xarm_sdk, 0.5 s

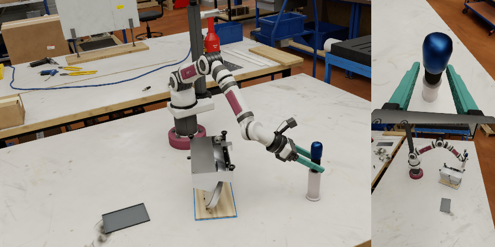R 586 227 132, 37 75 -54, 90 -44 0, 50. Camera 1382 -471 818, -85 29 -45, 37 92 -10
arm.set_servo_cartesian([586.1, 226.9, 132.5, -179.9, -57.1, 63.9])
arm.set_gripper_position(529)

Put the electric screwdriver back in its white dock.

arm.set_servo_cartesian([578.4, 212.5, 142.8, -179.9, -57.2, 63.8])
